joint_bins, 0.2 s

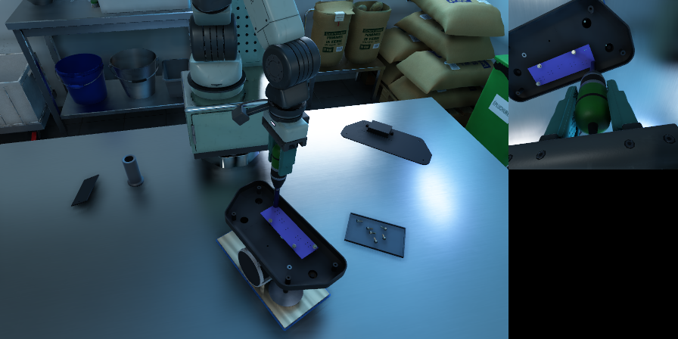R joints 7 19 24 123 -14 39 -76, 371 56 1023, 1 -2 -100, -97 -23 0, 36. Camera 883 -114 1517, -70 16 -69, 20 98 2

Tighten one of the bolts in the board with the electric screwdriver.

128 128 128 128 128 128 128 70
